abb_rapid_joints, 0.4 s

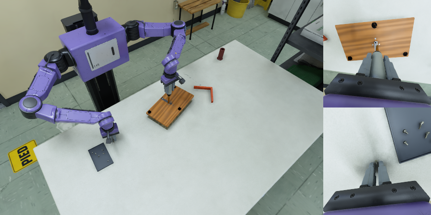R joints 85 51 72 108 -76 -84 -79, 460 -201 12, 0 0 -100, -31 -95 0, 13. L joints 95 55 89 109 -51 -111 -91, 481 214 180, 1 0 -100, -3 -100 0, 32. Torso joints 707. Base. Camera 1097 -345 1088, -47 38 -79, 63 78 0
T_ROB_R: MoveAbsJ [85.1,51.2,72.4,107.8,-76.0,-83.5,-79.3], vmax, fine, tool0;
T_ROB_R: g_MoveTo 13.0;
T_ROB_L: MoveAbsJ [94.6,55.0,88.9,109.1,-50.8,-111.5,-91.2], vmax, fine, tool0;
T_ROB_L: g_MoveTo 31.6;
Set_torso [707.3];
Set_base [0.0,0.0,0.0];

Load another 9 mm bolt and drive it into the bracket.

T_ROB_R: MoveAbsJ [84.9,51.2,72.3,107.4,-76.1,-83.4,-79.6], vmax, fine, tool0;
T_ROB_R: g_MoveTo 10.0;
T_ROB_L: MoveAbsJ [95.3,54.9,88.3,108.9,-50.4,-111.3,-88.5], vmax, fine, tool0;
T_ROB_L: g_MoveTo 0.0;
Set_base [0.2,0.0,0.0];
